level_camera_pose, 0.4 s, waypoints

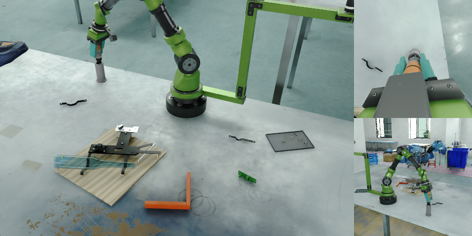R -364 644 1360, -28 95 15, 49 0 87, 35. Camera 787, 0 60 80, 100 0 0
R409661590472595515549500587035

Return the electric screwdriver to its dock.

R409664590471595515549501587056
